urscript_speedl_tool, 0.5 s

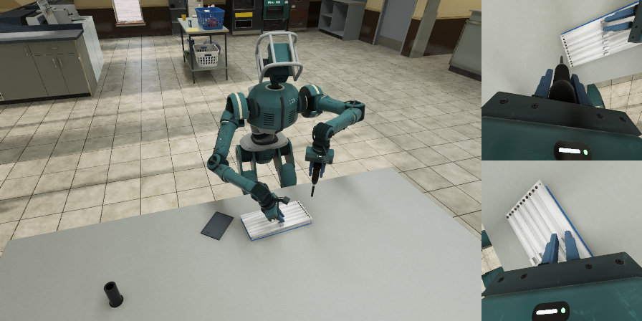R 182 932 896, 51 85 14, -4 19 -98, 14. L 327 751 984, 0 100 0, -97 1 24, 35. Base. Camera 999, 0 57 82, 100 0 0

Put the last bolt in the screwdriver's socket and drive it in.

speedl(in_tool([-0.131, 0.030, -0.070, -0.21, -0.19, 1.66]), a=5) # right
rq_move(234) # right
speedl(in_tool([-0.020, 0.002, -0.025, 0.00, 0.00, 0.00]), a=5) # left
rq_move(255) # left
set_base([0.000, 0.000, 0.000])
